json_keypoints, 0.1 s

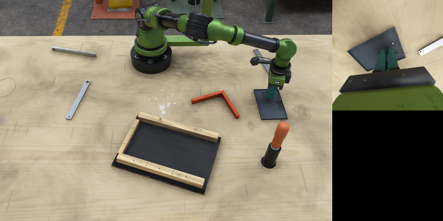R 218 451 25, 0 0 -100, -97 23 0, 9. Camera 1101 52 983, -64 1 -77, 1 100 0
{"arm": {"points": [218.3, 451.1, 145.3, 232.1, 447.2, 25.3, 203.6, 454.0, 25.4]}}

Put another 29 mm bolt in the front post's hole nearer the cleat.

{"arm": {"points": [222.1, 457.8, 154.1, 234.8, 445.6, 34.2, 203.5, 456.9, 34.4]}}
